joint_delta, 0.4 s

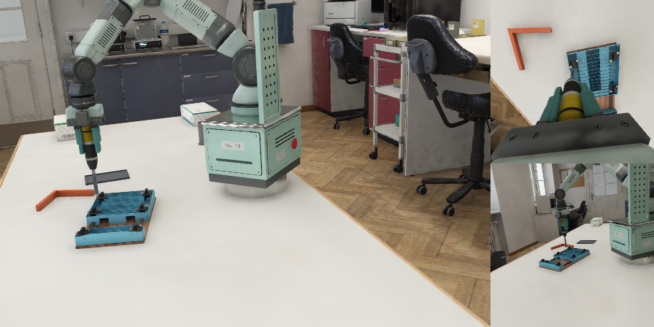R joints -23 44 33 101 -32 45 -51, 348 328 950, 1 0 -100, -84 -54 0, 34. Camera -783 1411 1347, 48 -83 -30, -87 -48 -6

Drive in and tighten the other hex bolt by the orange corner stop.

R500499501500500501500467
